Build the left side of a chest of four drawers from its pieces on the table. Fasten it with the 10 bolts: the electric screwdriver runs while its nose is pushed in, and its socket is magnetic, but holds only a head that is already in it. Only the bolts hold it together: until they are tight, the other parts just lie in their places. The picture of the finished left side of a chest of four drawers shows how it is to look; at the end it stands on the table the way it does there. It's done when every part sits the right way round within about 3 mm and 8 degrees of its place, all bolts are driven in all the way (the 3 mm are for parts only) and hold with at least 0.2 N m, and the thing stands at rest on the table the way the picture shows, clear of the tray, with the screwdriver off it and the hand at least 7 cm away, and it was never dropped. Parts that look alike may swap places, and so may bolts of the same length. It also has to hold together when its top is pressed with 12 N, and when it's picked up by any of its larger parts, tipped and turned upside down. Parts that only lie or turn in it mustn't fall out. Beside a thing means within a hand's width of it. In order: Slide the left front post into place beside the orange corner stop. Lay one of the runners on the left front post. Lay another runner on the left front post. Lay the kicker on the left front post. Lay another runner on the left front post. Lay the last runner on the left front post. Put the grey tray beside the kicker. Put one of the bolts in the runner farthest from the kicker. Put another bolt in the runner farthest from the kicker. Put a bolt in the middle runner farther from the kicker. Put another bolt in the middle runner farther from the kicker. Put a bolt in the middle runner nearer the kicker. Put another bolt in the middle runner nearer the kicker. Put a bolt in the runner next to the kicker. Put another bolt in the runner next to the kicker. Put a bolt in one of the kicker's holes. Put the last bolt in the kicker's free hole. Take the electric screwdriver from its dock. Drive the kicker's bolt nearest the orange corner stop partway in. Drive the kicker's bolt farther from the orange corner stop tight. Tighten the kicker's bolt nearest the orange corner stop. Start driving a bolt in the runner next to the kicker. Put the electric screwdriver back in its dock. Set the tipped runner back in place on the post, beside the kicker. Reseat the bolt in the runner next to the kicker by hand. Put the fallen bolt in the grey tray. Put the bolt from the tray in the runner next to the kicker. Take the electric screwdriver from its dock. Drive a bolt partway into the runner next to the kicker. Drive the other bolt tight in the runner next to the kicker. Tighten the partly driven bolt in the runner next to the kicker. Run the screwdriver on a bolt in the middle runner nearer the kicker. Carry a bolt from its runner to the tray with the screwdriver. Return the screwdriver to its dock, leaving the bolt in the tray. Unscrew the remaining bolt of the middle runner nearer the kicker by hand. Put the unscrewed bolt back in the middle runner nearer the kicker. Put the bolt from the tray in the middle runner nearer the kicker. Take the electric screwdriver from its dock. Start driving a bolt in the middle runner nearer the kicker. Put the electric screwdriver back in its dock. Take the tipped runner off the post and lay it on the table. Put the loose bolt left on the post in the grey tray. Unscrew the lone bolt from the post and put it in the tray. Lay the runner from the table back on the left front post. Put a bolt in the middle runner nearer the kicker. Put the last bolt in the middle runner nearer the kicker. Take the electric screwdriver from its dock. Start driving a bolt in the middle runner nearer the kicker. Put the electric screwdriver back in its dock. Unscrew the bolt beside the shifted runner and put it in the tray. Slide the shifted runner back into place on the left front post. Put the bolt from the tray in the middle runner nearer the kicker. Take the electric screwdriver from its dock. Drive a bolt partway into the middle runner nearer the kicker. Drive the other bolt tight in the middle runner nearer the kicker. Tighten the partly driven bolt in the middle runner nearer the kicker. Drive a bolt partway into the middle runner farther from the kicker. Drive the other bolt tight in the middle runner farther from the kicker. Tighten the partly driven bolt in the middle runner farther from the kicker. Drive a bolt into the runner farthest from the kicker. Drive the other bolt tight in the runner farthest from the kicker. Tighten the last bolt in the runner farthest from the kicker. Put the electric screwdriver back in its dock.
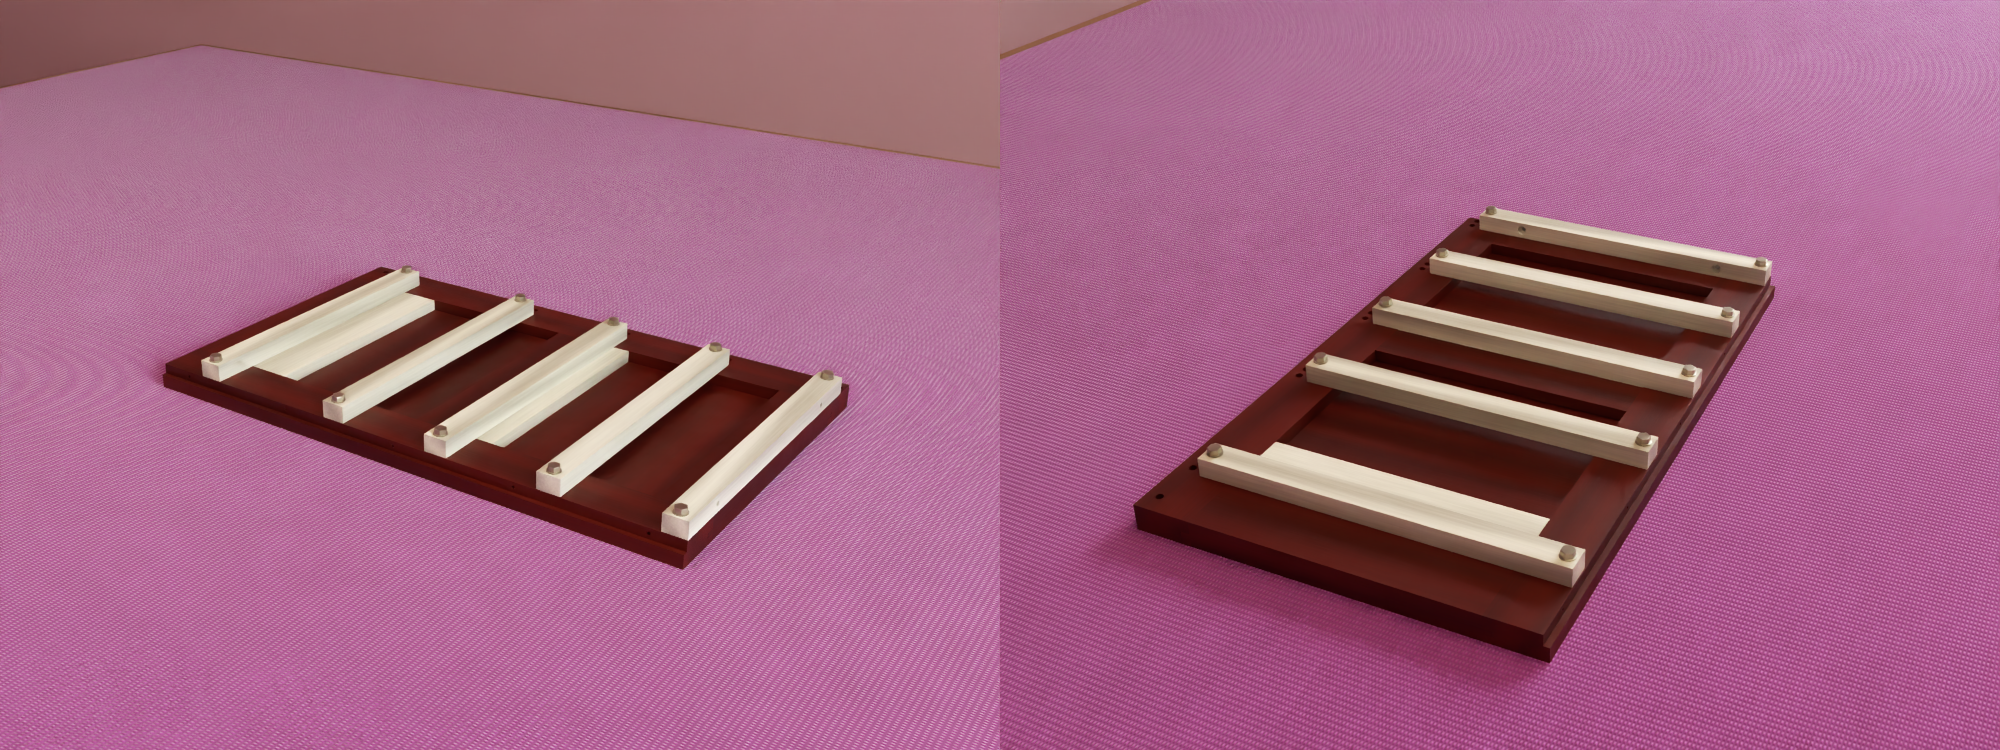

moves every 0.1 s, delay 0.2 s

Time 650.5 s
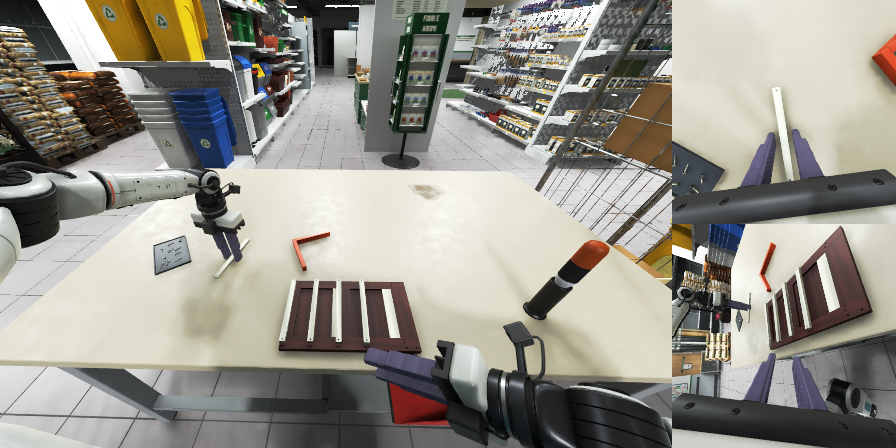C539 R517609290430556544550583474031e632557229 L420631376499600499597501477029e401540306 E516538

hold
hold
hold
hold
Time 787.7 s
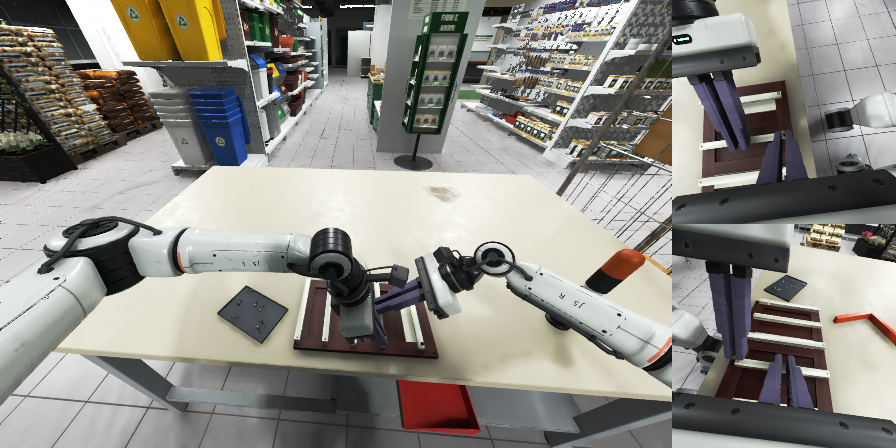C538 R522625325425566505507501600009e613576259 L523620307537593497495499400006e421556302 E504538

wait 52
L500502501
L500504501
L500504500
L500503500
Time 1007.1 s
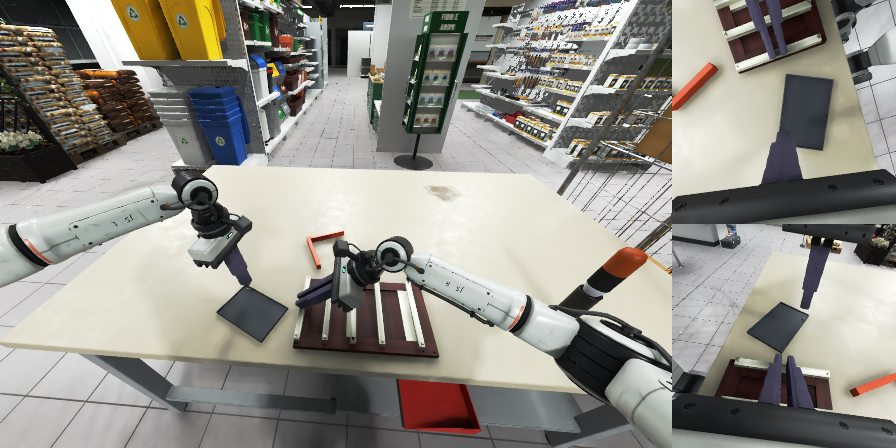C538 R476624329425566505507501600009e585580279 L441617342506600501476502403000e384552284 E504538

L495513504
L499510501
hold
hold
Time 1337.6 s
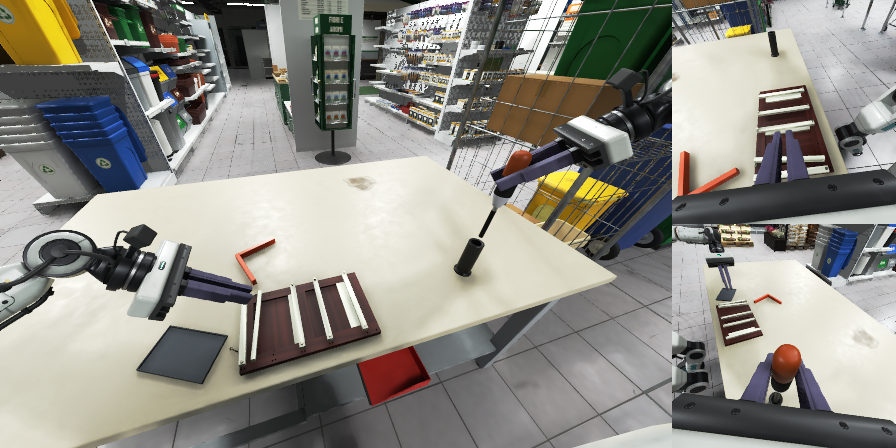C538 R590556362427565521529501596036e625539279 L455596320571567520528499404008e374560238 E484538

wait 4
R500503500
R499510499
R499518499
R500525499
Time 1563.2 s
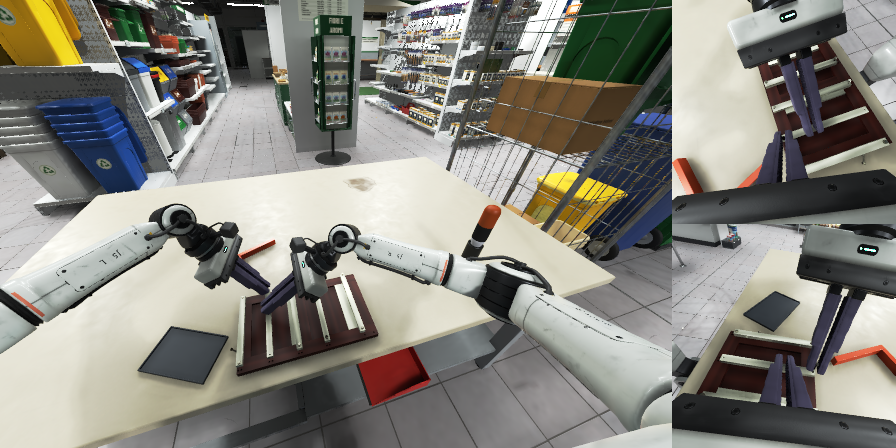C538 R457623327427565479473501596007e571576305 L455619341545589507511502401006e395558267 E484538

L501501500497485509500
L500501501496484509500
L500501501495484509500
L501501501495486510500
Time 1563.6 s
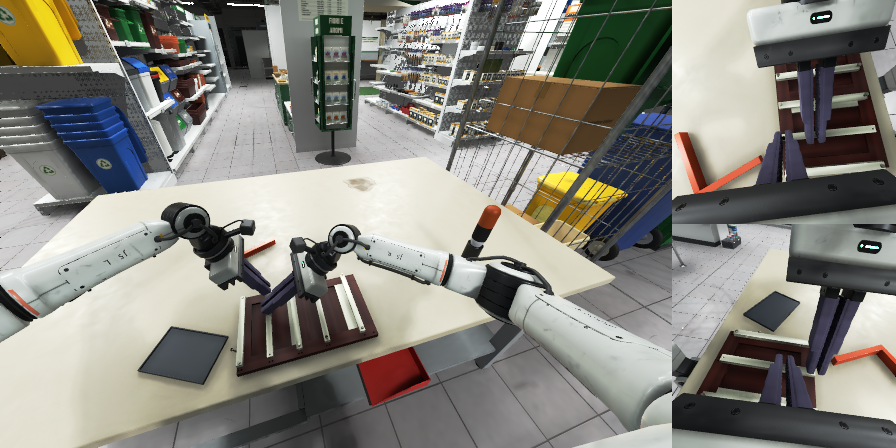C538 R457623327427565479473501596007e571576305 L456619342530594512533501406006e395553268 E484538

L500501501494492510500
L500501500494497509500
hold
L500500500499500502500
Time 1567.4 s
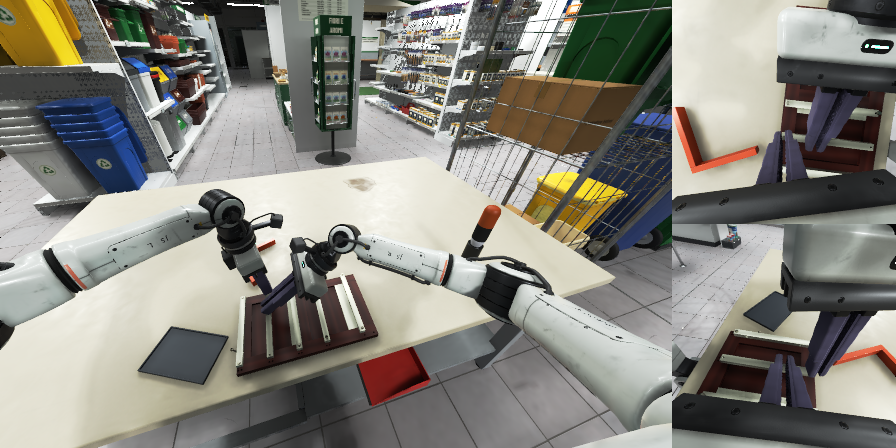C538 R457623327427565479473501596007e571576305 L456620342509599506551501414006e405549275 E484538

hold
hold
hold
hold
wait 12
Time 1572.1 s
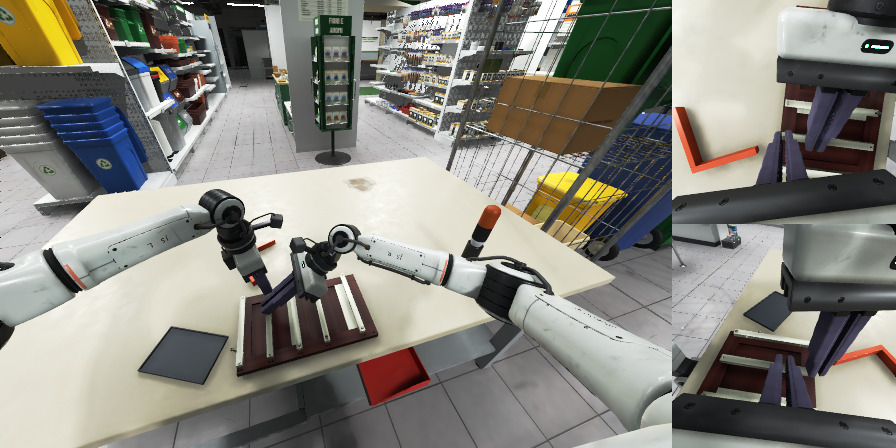C538 R457623327427565479473501596007e571576305 L456620342509599506551501414006e405549275 E484538

hold
hold
hold
hold
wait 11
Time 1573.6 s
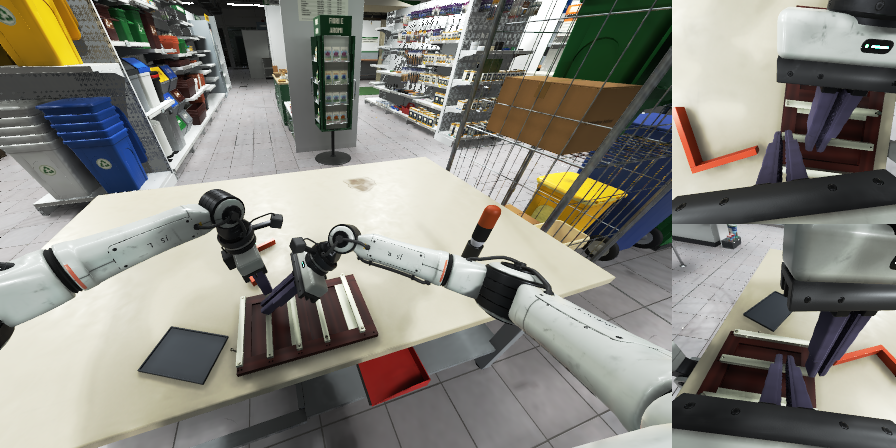C538 R457623327427565479473501596007e571576305 L456620342509599506551501414006e405549275 E484538

hold
hold
hold
hold
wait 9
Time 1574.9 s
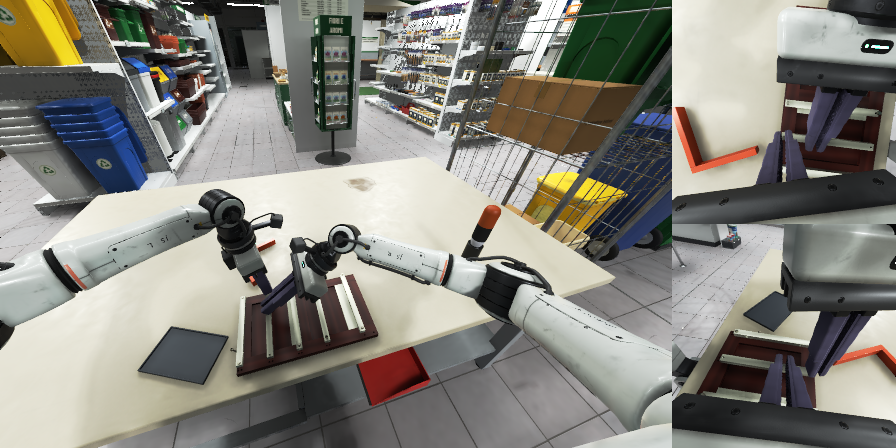C538 R457623327427565479473501596007e571576305 L456620342509599506551501414006e405549275 E484538

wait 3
L500501501
L500502501
L500503501
L500503501
L500503501
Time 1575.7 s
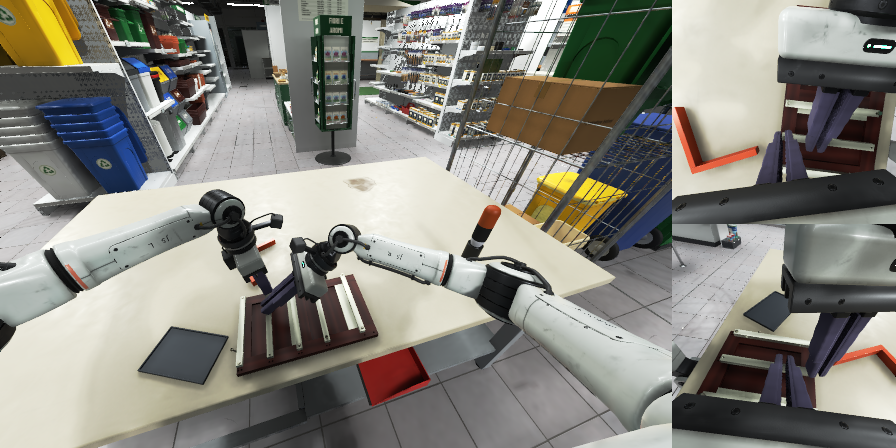C538 R457623327427565479473501596007e571576305 L456620342509599506551501414006e405549275 E484538

L500503500
L500502500
L500502501
hold
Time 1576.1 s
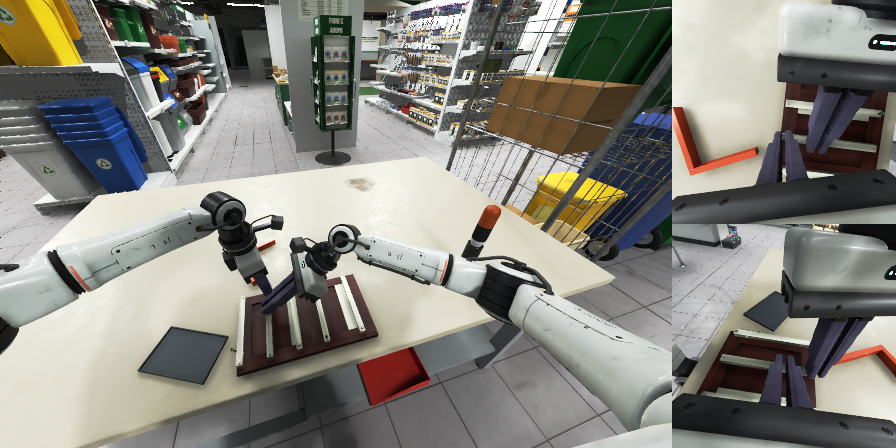C538 R457623327427565479473501596007e571576305 L456621342509599506551501414006e405549275 E484538

L500501501
hold
L501501500
L501501500501500499500
L501501501501500498500
L501501501501500497500
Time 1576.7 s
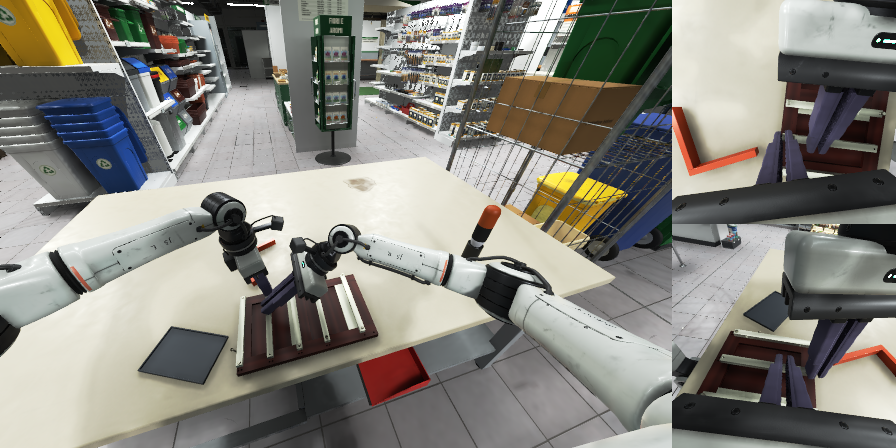C538 R457623327427565479473501596007e571576305 L456622342509599506551501414006e405550276 E484538

L501501501502500496500
L501501501503500496500
L501501501503500496500
L501501501502500496500
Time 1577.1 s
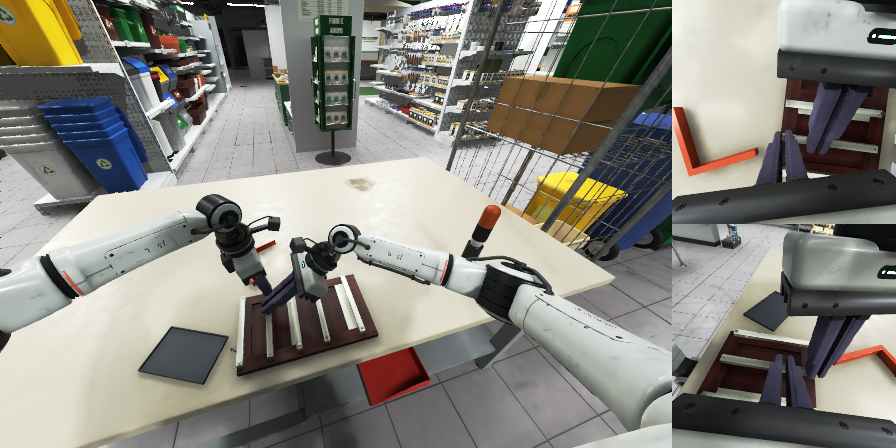C538 R457623327427565479473501596007e571576305 L456622342513599508551501414006e403550274 E484538

L501501501502500496500
L501502501
L501502501501500498500
hold
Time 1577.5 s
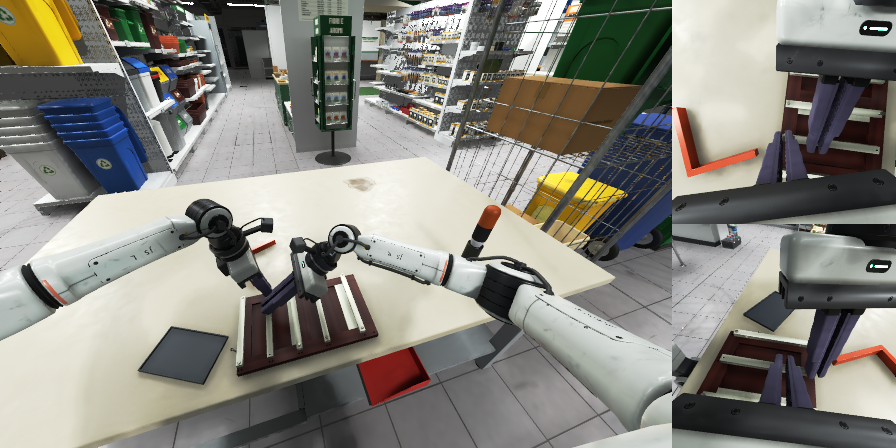C538 R457623327427565479473501596007e571576305 L456622342518598512551501414006e399552272 E484538

hold
hold
hold
hold
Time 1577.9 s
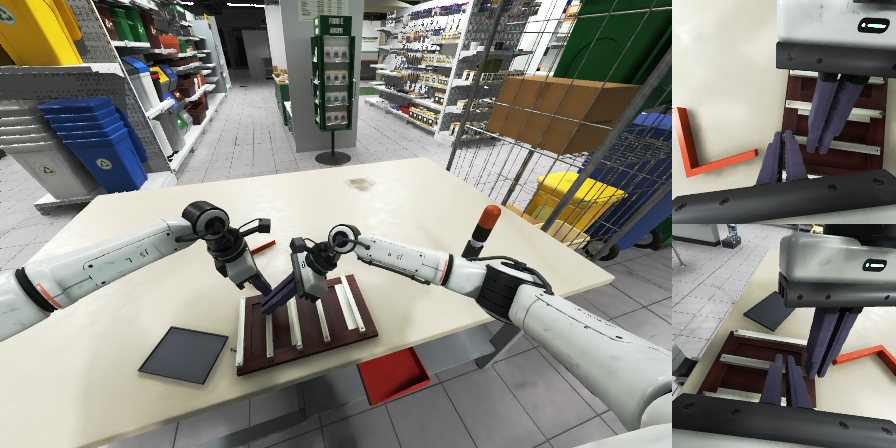C538 R457623327427565479473501596007e571576305 L456622342519597512551501414006e399552271 E484538

hold
hold
hold
hold
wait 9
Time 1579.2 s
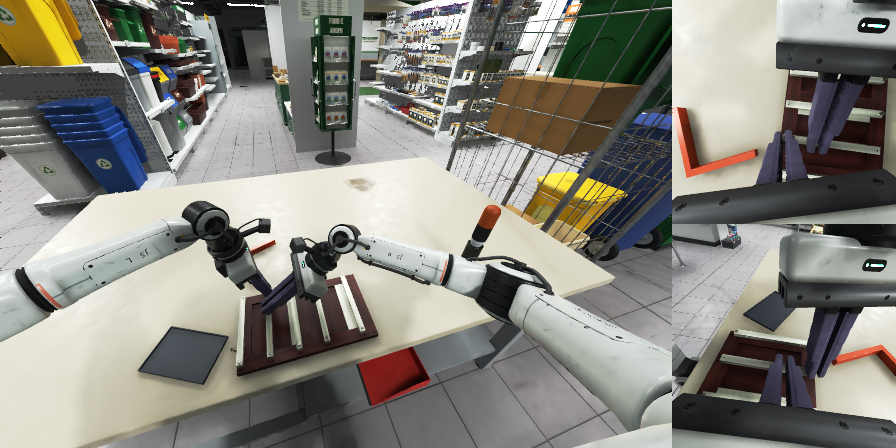C538 R457623327427565479473501596007e571576305 L456622342519597512551501414006e399552271 E484538

hold
hold
hold
hold
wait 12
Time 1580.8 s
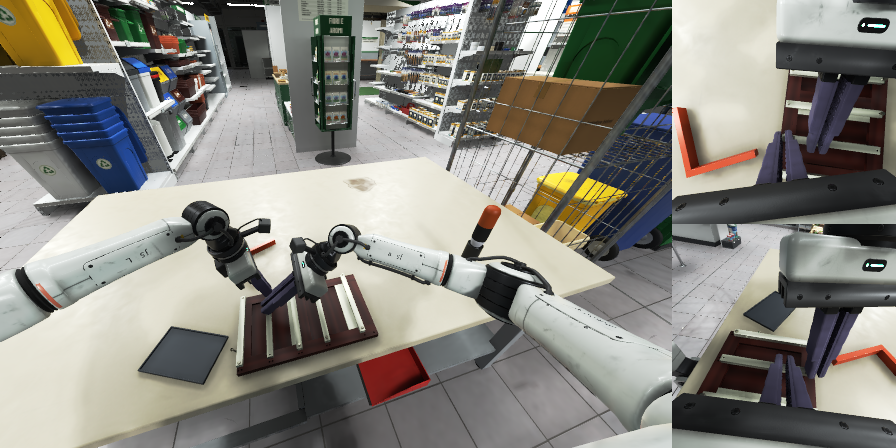C538 R457623327427565479473501596007e571576305 L456622342520597512551501414006e399552271 E484538

hold
hold
hold
hold
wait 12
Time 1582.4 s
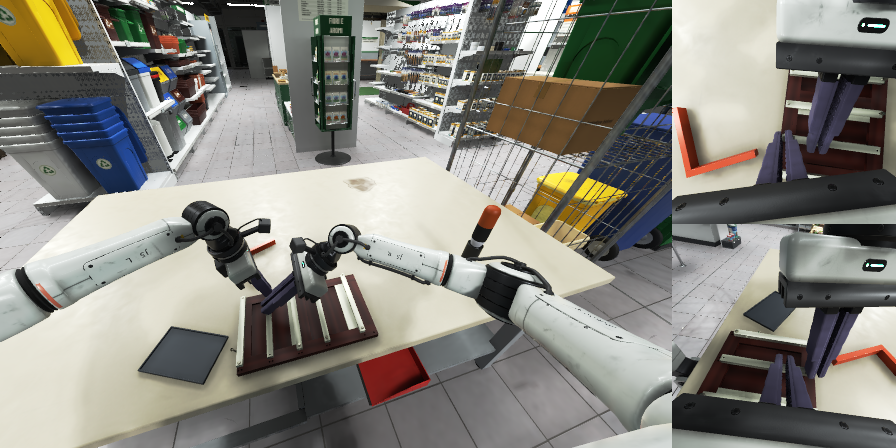C538 R457623327427565479473501596007e571576305 L456622342520597512551501414006e399552271 E484538

hold
hold
hold
hold
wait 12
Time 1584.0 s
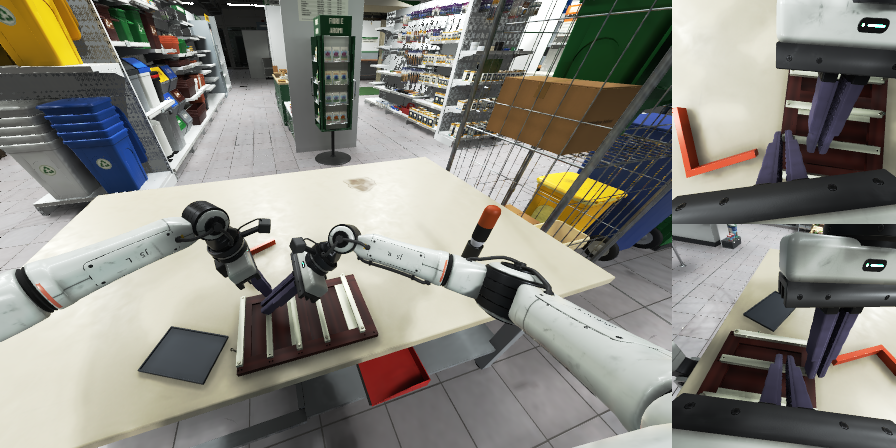C538 R457623327427565479473501596007e571576305 L456622342520597512551501414006e399552271 E484538

hold
hold
hold
hold
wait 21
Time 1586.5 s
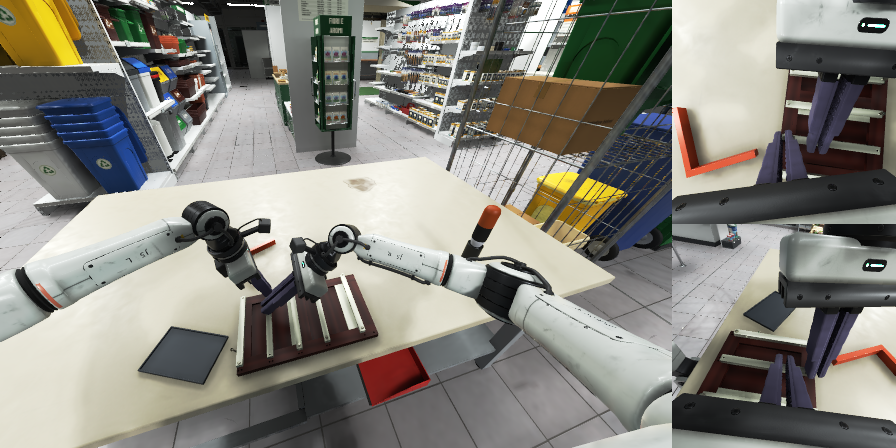C538 R457623327427565479473501596007e571576305 L456622342520597512551501414006e399552271 E484538

hold
hold
hold
hold
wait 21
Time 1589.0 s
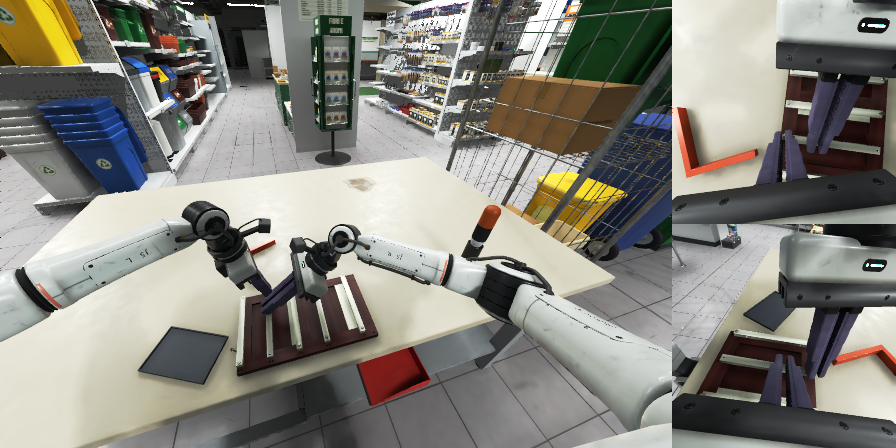C538 R457623327427565479473501596007e571576305 L456622342520597512551501414006e399552271 E484538

hold
hold
hold
hold
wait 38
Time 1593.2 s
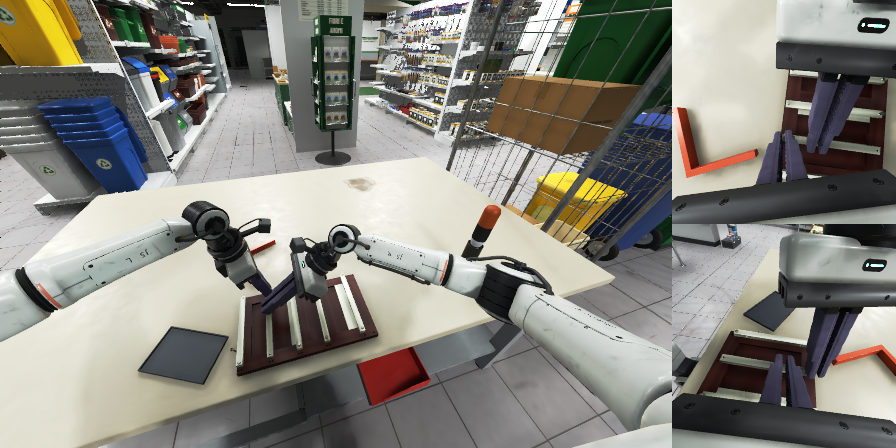C538 R457623327427565479473501596007e571576305 L456622342520597512551501414006e399552271 E484538

hold
hold
hold
hold
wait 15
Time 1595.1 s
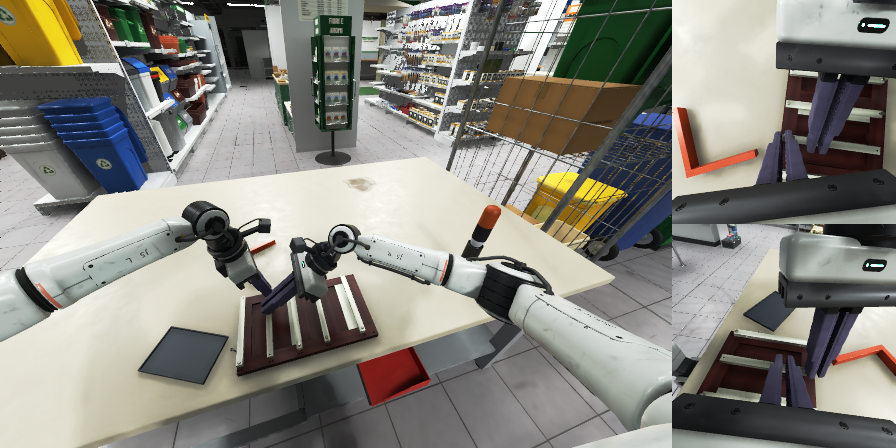C538 R457623327427565479473501596007e571576305 L456622342520597512551501414006e399552271 E484538

hold
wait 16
L500501501502500497500
L500501501503500495514
L500501501502500497504
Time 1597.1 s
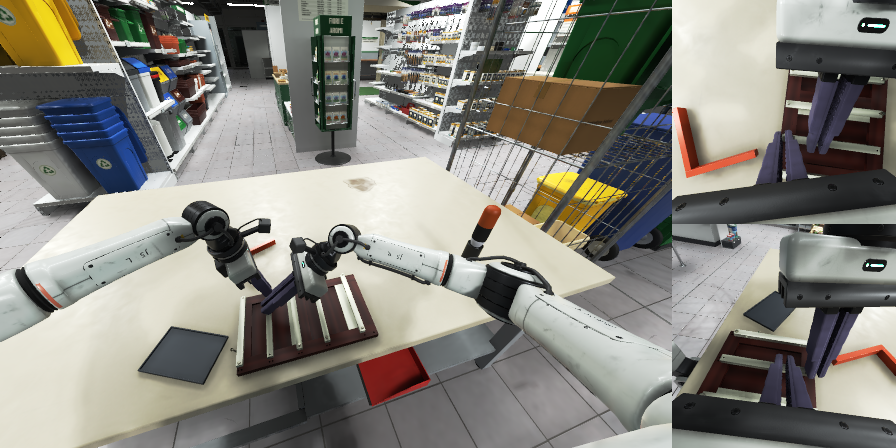C538 R457623327427565479473501596007e571576305 L456622342520597512551501414006e399552271 E484538

L501501501501500499500
hold
L500500500
L500492500
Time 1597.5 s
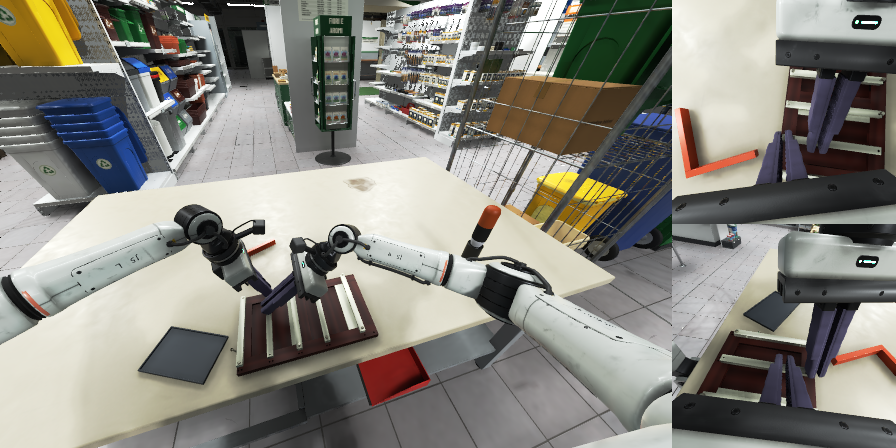C538 R457623327427565479473501596007e571576305 L456622342524596515551501414009e396553269 E484538

L499484499499498500500
L498483497498493500500
L497489494496487499500
L496495492495484499505
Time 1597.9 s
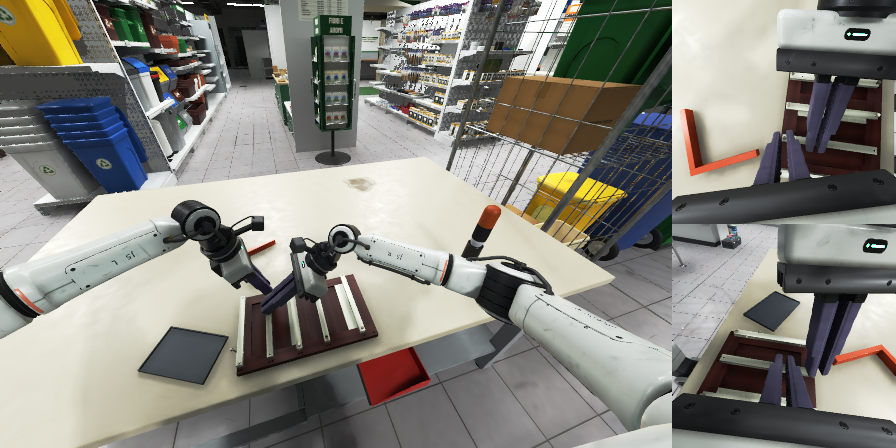C538 R457623327427565479473501596007e571576305 L456618342524596515552501415010e396551269 E484538

L496499492495482499500
L496502491494482499500
L496502491494482499500
L496502491495481499497
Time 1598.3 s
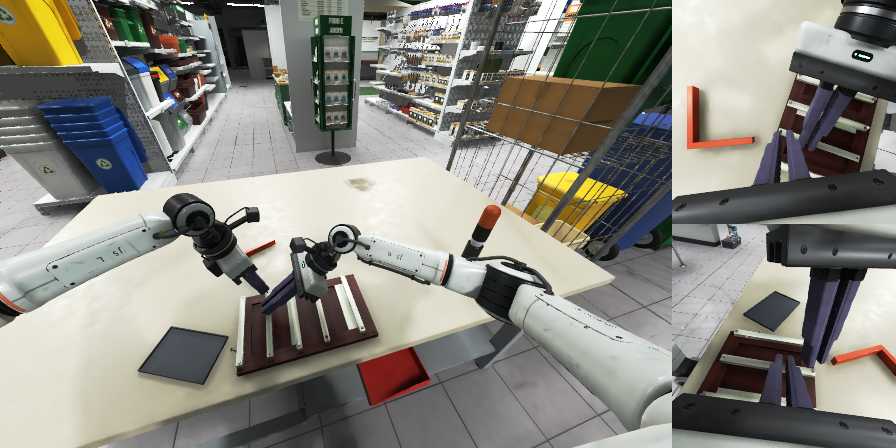C538 R457623327427565479473501596007e571576305 L454615339521597514570495429010e394550268 E484538

L495501491495481500500
L495502491495482500500
L496501491495482499500
L497501490495481499500
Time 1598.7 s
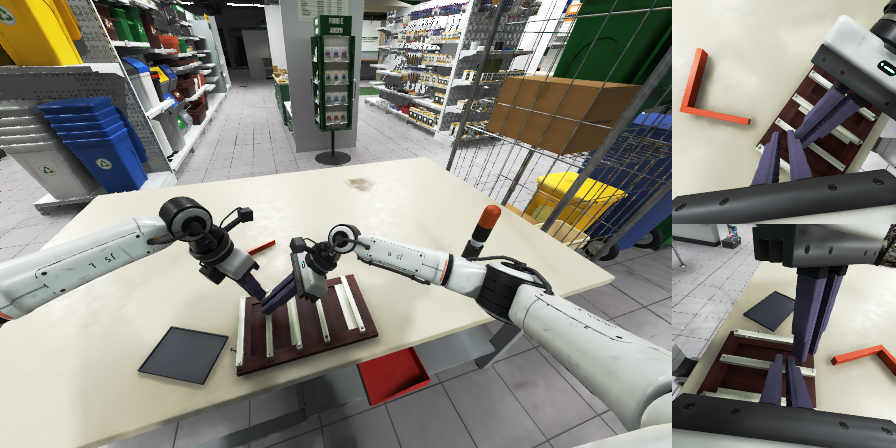C538 R457623327427565479473501596007e571576305 L452616335519598512587489452012e392550266 E484538

L496501491495481500500
L496502491495482500500
L496501491496482500500
L496501490496481500500
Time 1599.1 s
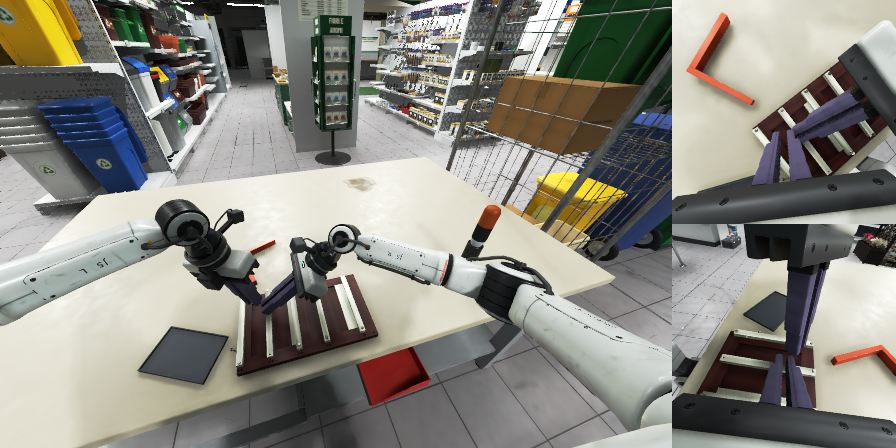C538 R457623327427565479473501596007e571576305 L450616331516598510597486480012e390550265 E484538

L495501490496481500500
L495501491496481500500
L495501492496481500500
L496501491496482500500e497496498
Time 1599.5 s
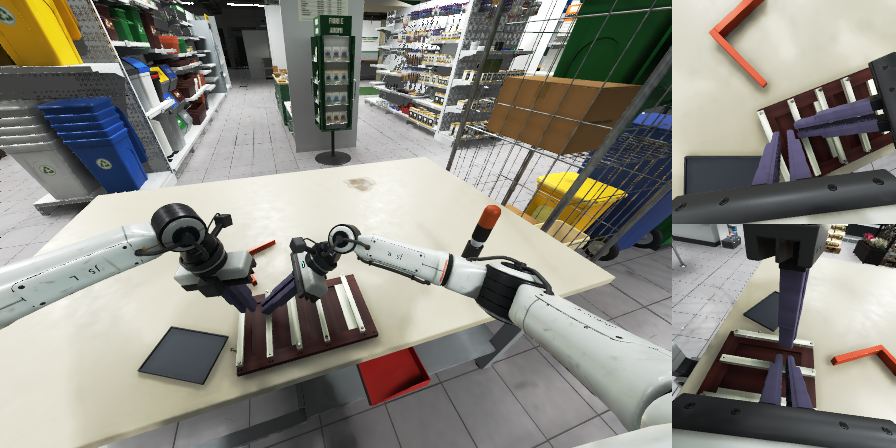C538 R457623327427565479473501596007e571576305 L447617326513599508599486509012e389550263 E484538

L496501491496481501500
L496500491496481501500
L496501491497481501500
L496501491497481500500
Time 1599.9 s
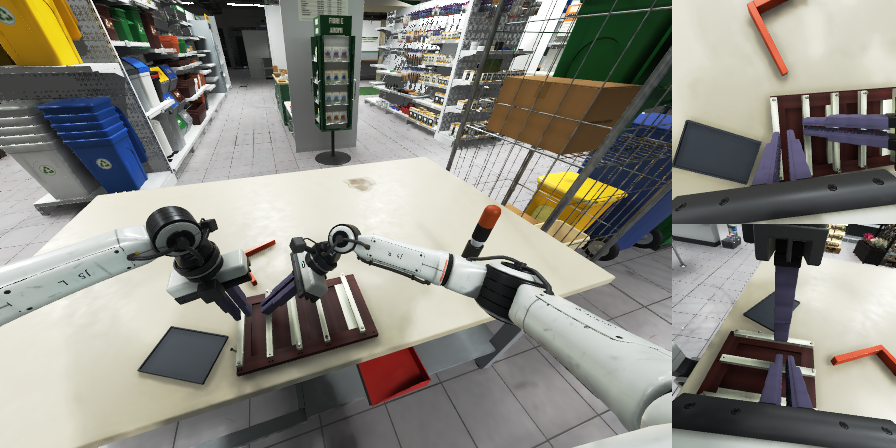C538 R457623327427565479473501596007e571576305 L445617322511599506592488537012e387549262 E484538

L496502490497481500500
L496502491497481501500
L496501491497482501500
L496501491497481501500
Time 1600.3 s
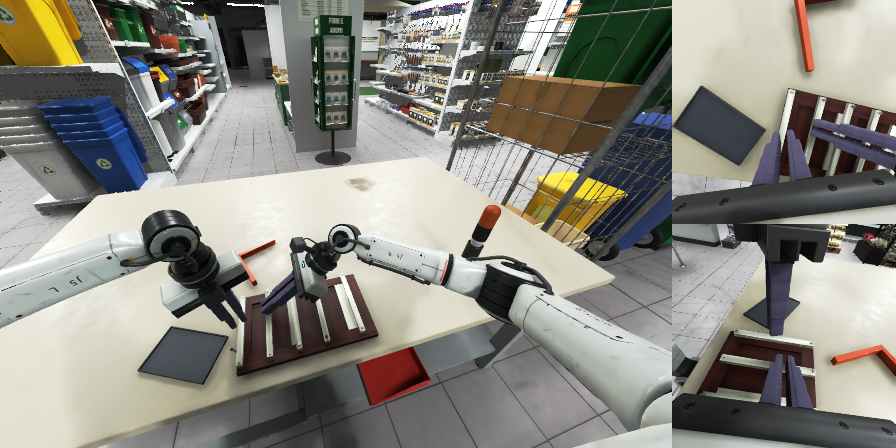C538 R457623327427565479473501596007e571576305 L443617317508600505577491563012e386549261 E484538

L496501491497481502500
L496501491498481502500
L496501491498481501500
L495501491498481501500
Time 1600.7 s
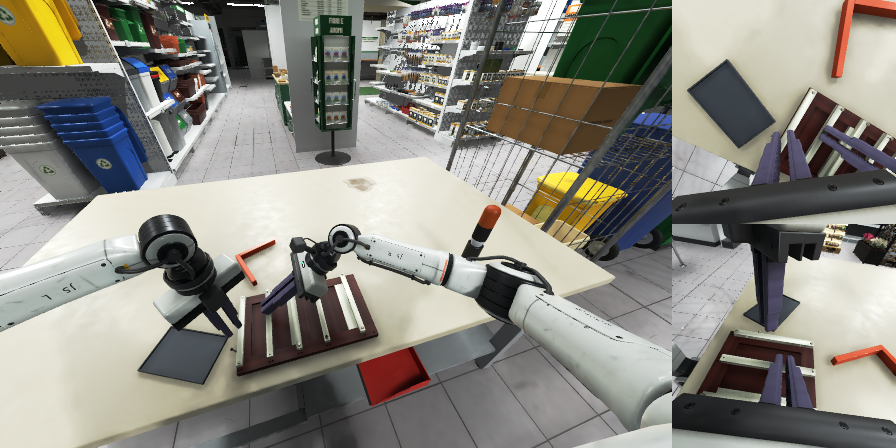C538 R457623327427565479473501596007e571576305 L441617313505600502556495582012e385549260 E484538

L496501491498482501500
L497504492498484501500
L497507494498488501500
L498510497499493501500
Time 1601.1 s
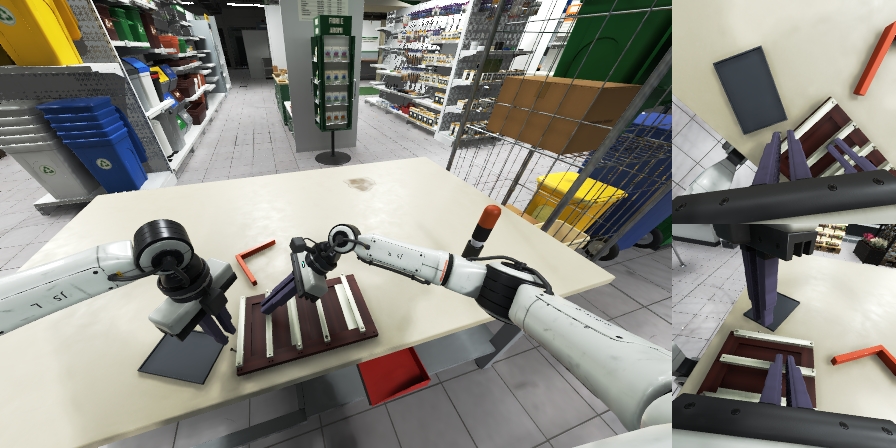C538 R457623327427565479473501596007e571576305 L439617308503600501531498595012e384550258 E484538

L499511499
L500508500
hold
hold
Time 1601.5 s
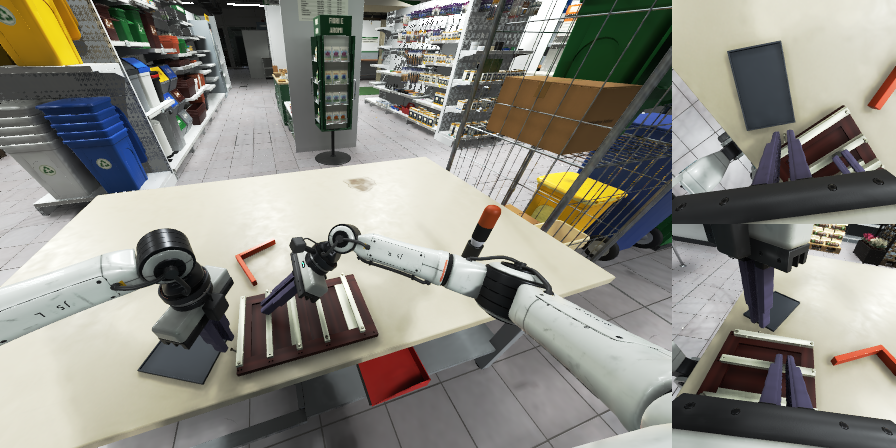C538 R457623327427565479473501596007e571576305 L439621306501600500519500598012e384552257 E484538

hold
hold
hold
hold
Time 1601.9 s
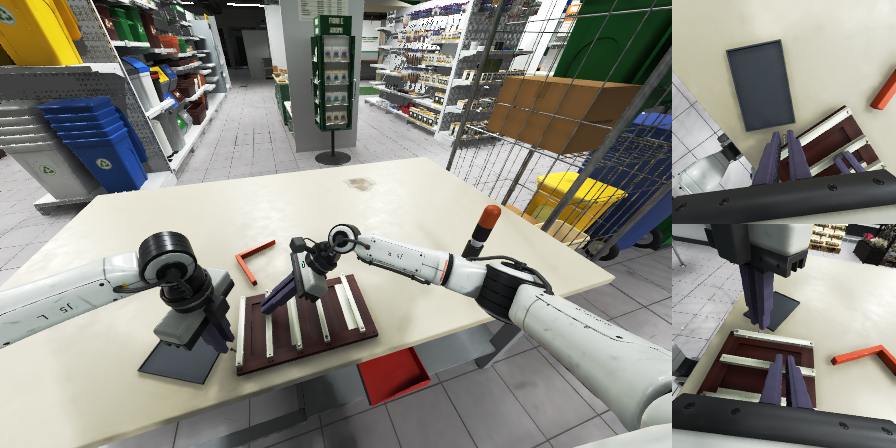C538 R457623327427565479473501596007e571576305 L439622306501600500519500598012e384552257 E484538

hold
hold
hold
hold
